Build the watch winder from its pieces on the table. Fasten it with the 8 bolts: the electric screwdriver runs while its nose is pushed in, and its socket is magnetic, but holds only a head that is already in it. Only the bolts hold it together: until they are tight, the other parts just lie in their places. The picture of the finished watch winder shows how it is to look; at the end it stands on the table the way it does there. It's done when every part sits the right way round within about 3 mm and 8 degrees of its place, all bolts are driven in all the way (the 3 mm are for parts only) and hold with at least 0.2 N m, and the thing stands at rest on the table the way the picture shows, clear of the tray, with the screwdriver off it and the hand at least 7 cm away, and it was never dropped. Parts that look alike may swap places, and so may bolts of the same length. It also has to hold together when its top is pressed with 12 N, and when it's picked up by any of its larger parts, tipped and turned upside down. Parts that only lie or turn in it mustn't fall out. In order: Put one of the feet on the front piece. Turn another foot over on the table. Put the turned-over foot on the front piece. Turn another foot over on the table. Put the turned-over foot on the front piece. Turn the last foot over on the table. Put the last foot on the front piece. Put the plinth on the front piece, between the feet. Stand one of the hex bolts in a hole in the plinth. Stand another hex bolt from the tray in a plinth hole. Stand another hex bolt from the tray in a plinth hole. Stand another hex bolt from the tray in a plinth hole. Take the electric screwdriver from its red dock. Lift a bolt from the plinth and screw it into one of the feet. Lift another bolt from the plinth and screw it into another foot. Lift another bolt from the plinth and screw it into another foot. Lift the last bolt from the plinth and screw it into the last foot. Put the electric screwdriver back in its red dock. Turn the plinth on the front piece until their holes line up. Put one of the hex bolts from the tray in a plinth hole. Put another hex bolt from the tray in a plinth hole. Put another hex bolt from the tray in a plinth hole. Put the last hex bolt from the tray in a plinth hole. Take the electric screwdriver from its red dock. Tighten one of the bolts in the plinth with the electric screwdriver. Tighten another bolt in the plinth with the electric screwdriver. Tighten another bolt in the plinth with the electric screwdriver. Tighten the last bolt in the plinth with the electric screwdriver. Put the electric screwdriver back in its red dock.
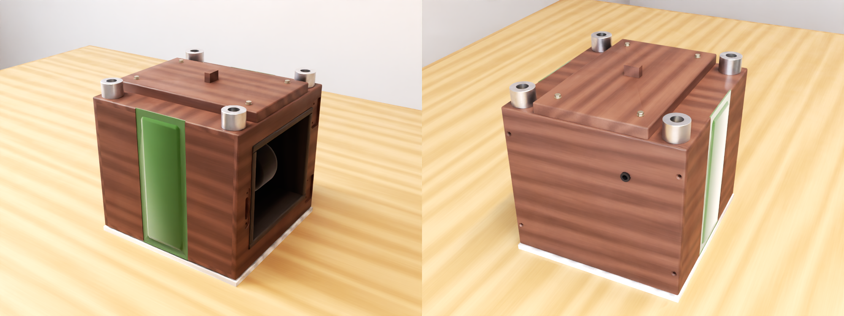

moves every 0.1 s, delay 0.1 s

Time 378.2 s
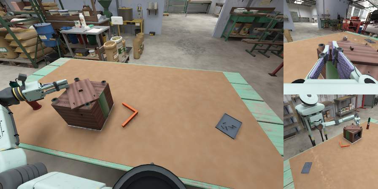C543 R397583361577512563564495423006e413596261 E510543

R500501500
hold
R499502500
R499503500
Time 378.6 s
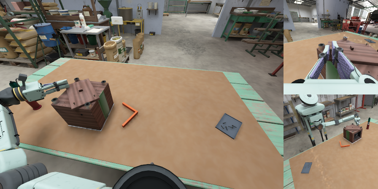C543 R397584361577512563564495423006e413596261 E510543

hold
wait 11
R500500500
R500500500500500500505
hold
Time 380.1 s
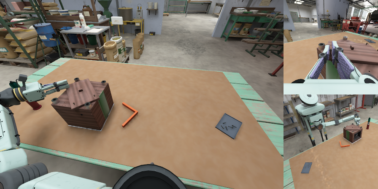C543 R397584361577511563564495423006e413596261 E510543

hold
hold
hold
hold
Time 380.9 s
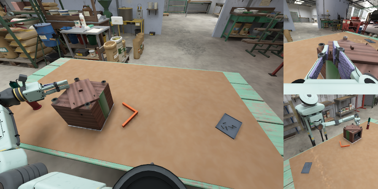C543 R397584361577511563564495423011e413596261 E510543

hold
hold
hold
hold
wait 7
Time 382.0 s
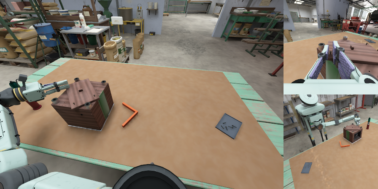C543 R397584361577511563564495423011e413596261 E510543

hold
hold
hold
hold
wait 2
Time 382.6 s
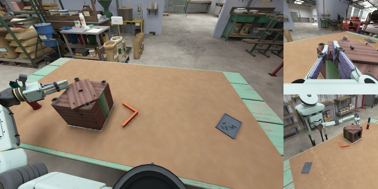C543 R397584361577511563564495423011e413596261 E510543

hold
hold
hold
hold
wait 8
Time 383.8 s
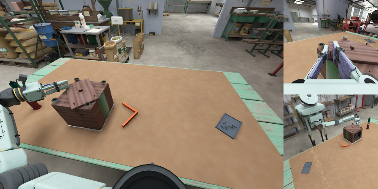C543 R397584361577511563564495423011e413596261 E510543

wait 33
E499500
E489500
E472500
E460500
E464500
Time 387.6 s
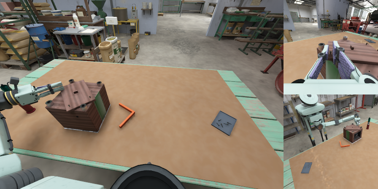C543 R389584354573511568568495427011e412596255 E506543

hold
hold
hold
hold
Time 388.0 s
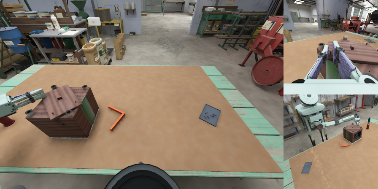C543 R377584343565511575575495435011e409596246 E500543

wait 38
R500500500500500500509
R500497500
R500493501
R502487501
R506483501499501501500
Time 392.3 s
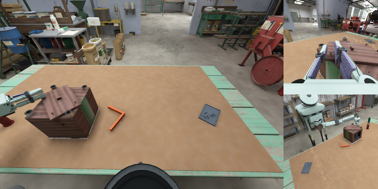C543 R377583343565511575576495435020e409596247 E500543

R521483505497505503500
R537488510495510505500
R549493513493514508500
R552497512493515509500
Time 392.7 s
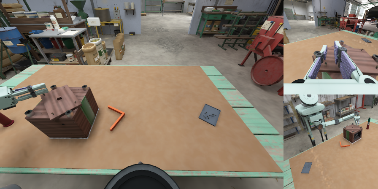C543 R386576345570517569571496429020e409592247 E500543

R553498511493516510500e499486510
R555498512493516510500
R554499512494516510500
R555500513495516511500
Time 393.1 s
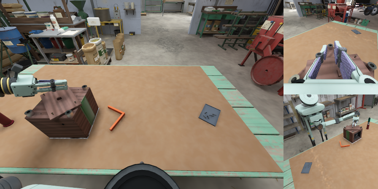C543 R409575350580534549554496416020e408587251 E500543

R554501512495516511500
R555501511496516511500e502483523
R554502511497516511500
R553503510498515511500
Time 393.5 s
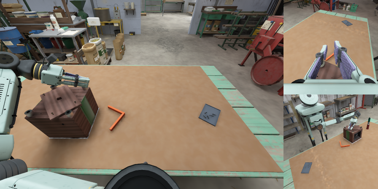C543 R433575355582551526532497405020e409580261 E500543

R555503510498516512500
R553503508499516512500
R553503505499515512500e510481528
R553504504500515511500
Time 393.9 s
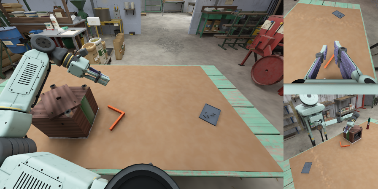C543 R458576360574567504507498400020e413571276 E500543

R553504504501515511500
R552503504502515511500
R553502504502515512500e520479533
R554503504503516512500
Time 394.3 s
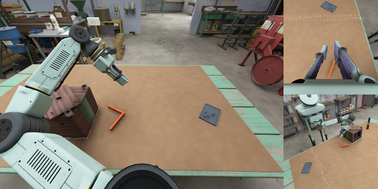C543 R478578361563577491487499401020e418566286 E500543

R554505504503515511500
R553507504504514510500
R553508503505514510500
R553509502505514509500e532485531
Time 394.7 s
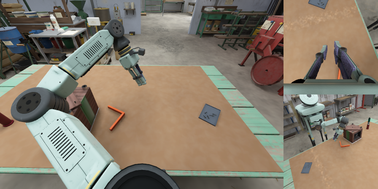C543 R501580363545587482466499406020e429558301 E500543

R553511501505513509500
R553512500505513508500
R552514499505512507500
R552516499506511507500
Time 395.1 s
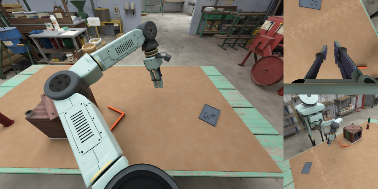C543 R525586363529594481447499415020e444554315 E500543

R552519498506511506500
R552522497506511506500
R549525496505509505500
R549526495505509504500
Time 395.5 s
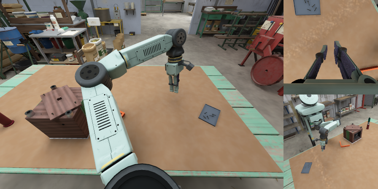C543 R547594362516597484433499425020e462552325 E500543

R546527495505508504500
R546529495505508503500
R545529495505507503500
R546529495505507503500
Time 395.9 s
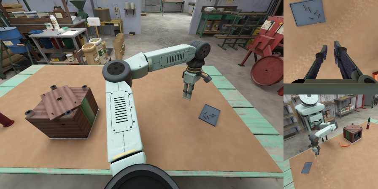C543 R567605360508599490424499434020e479555332 E500543

R546531494505507503500
R543532495505507503500
R538531496505507502500
R534529497504506501500
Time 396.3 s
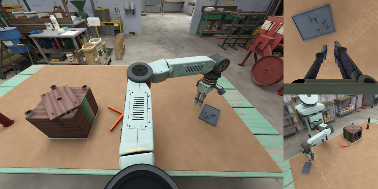C543 R586618358502600496418499443020e499559335 E500543

R524525498503504501500
R514520498
R505513500
R502509501
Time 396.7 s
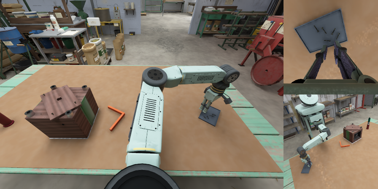C543 R597629356499600500414499448020e510564335 E500543

hold
hold
hold
R500500500
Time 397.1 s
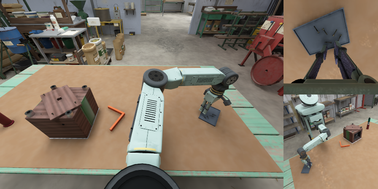C543 R598631357500600500414500448020e510565335 E500543

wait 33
R500501500500501500492
R500504500
R501507501500502500500
R503506501
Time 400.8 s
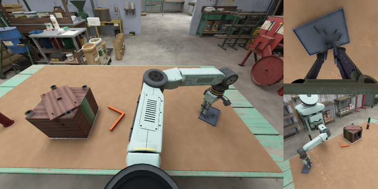C543 R598632357500600500414500449012e510565335 E500543

R505504502
R506502503
R507501504
R508501504
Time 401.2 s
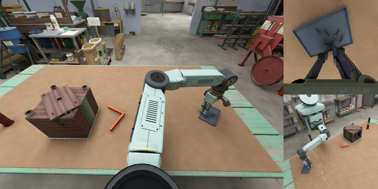C543 R600634358500600500413500450012e512567335 E500543

R507501503
R507501503
R507501503
R506500503
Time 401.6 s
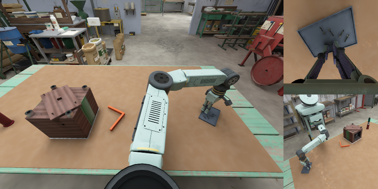C543 R603634359500600500413500450012e516567334 E500543

R504500502
R501497501
R499495500500500500508
R499495500
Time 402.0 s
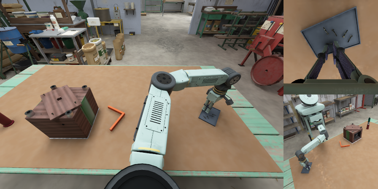C543 R604634360500600500413500450012e518567334 E500543

R499497500
hold
hold
hold
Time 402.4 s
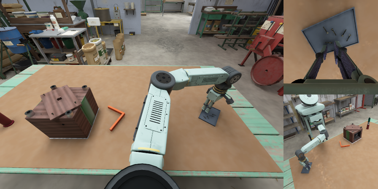C543 R604632360500600500413500450020e517566334 E500543

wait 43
R500499500500499500500
R500496500500498500500
R500494499500495500500
R500495498500489500500
R499497497500482500500
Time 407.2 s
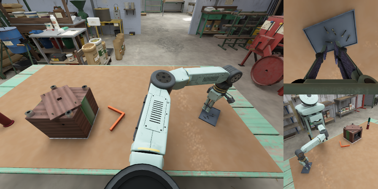C543 R604630360500600500416500445020e517566334 E500543

R498498497500473500500
R498499496500466500500
R499499495500464500500
R499499495500463500500e497491499
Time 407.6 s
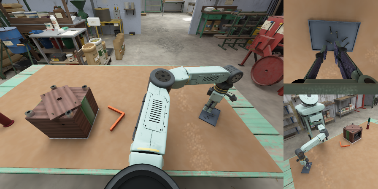C543 R603630358500600500446500416020e516564334 E500543

R498500496500463500500
R498500495500463500500
R498500495500463500500
R499500495500463500500
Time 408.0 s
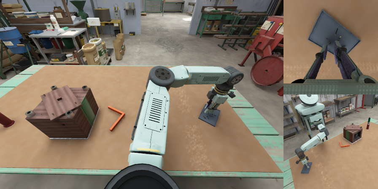C543 R603630356500600500498500400020e515561334 E500543

R499501495500463500500
R499501495500462500500
R499500495500463500500
R499500495500462500500
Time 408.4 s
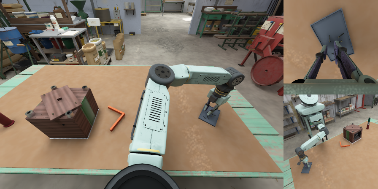C543 R602630354500600500551500414020e514559333 E500543

R498501495500463500500
R498501495500463500500
R499501495500463500500
R499501496500464500500
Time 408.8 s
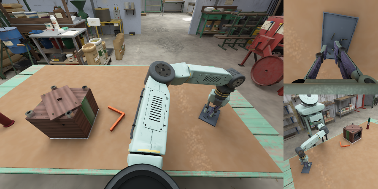C543 R601631352500600500589500454020e514556333 E500543

R499502496500467500500
R499502496500472500500
R499502497500480500500
R499502499500487500500
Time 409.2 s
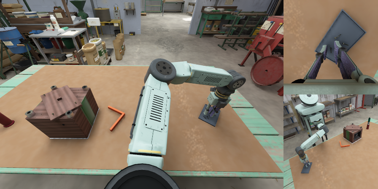C543 R601631350500600501600500498020e514554332 E500543

R499503500500493500500
hold
R500502499
hold
